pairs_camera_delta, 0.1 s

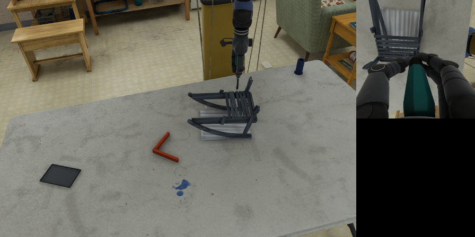R 269 -218 1387, 6 74 67, 3 -68 74, 18, tips 0 -23 176, 15 15 177, -15 19 177. Base. Camera 1038, -7 -75 -66

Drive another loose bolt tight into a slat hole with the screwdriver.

position x=-11 y=-9 z=+5 rotation rx=+0.1 ry=+0.0 rz=+0.0 grip=-15 thumb thumb_x=+0 thumb_y=+21 thumb_z=-9 index index_x=+0 index_y=-14 index_z=-6 middle middle_x=+0 middle_y=-20 middle_z=-9 | base forward=+0 left=+0 turn_left=+0.0
